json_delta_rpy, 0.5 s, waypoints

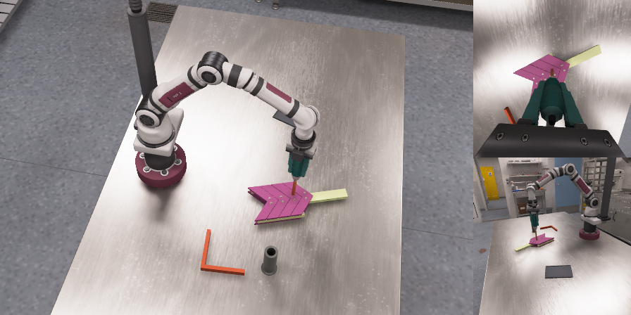R 454 -44 169, 0 0 -100, 98 -20 0, 30. Camera 445 -1022 1514, -11 59 -80, 98 19 1

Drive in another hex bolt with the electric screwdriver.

{"arm": {"position": {"x": 0.8, "y": 0.7, "z": -5.1}, "rotation": {"roll": -0.3, "pitch": 0.1, "yaw": 0.0}, "grip": 0.00}}
